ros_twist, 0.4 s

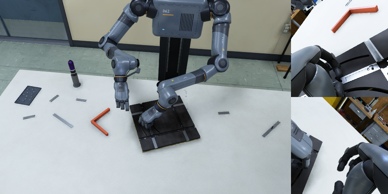R 570 -229 143, 1 0 -100, 99 16 1, 9, tips 17 28 107, 26 65 109, 6 44 75, -13 40 67. L 576 -113 21, -3 -1 -100, -54 84 1, 1, tips 17 -32 108, 25 -56 109, 6 -44 71, -13 -40 63. Base. Camera 1376 -25 1087, -68 -9 -73, -12 99 0

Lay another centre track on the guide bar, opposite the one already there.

right_twist: {linear: {x: 0.000, y: 0.000, z: 0.000}, angular: {x: 0.00, y: 0.00, z: 0.00}}
right_gripper: {position: 0.009}
right_thumb: {thumb_x: 0.000, thumb_y: 0.000, thumb_z: 0.000}
right_index: {index_x: 0.000, index_y: 0.000, index_z: 0.000}
right_middle: {middle_x: 0.000, middle_y: 0.000, middle_z: 0.000}
right_ring: {ring_x: 0.000, ring_y: 0.000, ring_z: 0.000}
left_twist: {linear: {x: -0.002, y: 0.000, z: 0.002}, angular: {x: 0.00, y: 0.00, z: 0.00}}
left_gripper: {position: 0.009}
left_thumb: {thumb_x: 0.002, thumb_y: 0.012, thumb_z: 0.000}
left_index: {index_x: 0.003, index_y: -0.020, index_z: 0.000}
left_middle: {middle_x: 0.000, middle_y: 0.000, middle_z: 0.005}
left_ring: {ring_x: 0.000, ring_y: 0.000, ring_z: 0.005}
cmd_vel: {linear: {x: 0.000, y: 0.000}, angular: {z: 0.000}}
